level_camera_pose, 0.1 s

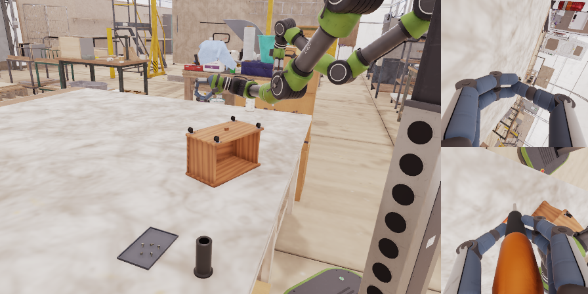R 277 221 1564, -8 97 -24, 2 -24 -97, 19, tips 0 -18 145, 12 19 146, -12 16 146. L -111 292 1464, -89 44 12, -45 -89 -6, 0, tips 0 4 128, 12 -4 130, -12 -5 130. Base. Camera 565, 1 35 94, 100 -4 0
R569555641492597476502476403019t500500500i500500500m500500500 L472573616411544512455411494000t500500500i500500500m500500500 B500500500

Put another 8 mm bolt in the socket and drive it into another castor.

R569555641492597476502477403004t500520492i500484494m500484493 L487579623410539520463408513000i500500499m500502499
